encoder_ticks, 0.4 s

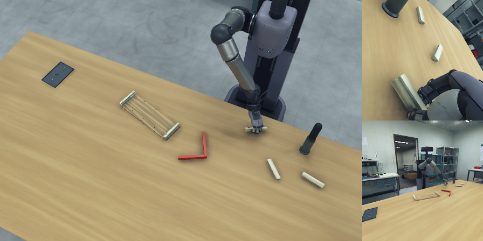R joints 120 4 40 111 44 27 -76, 445 97 23, 0 0 -100, 79 61 0, 11, tips 13 26 105, 18 50 105, 3 48 105, -10 46 102. Torso joints 683. Base. Camera 1412 176 1552, -48 -23 -85, -42 91 -1
3418,2093,2506,3313,2554,2356,1179,11,13,26,105,18,50,105,3,48,105,-10,46,102,683,0,0,2048

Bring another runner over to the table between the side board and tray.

3502,2145,2509,3392,2660,2452,1239,0,12,37,101,17,44,103,4,45,104,-11,45,102,683,0,0,2048
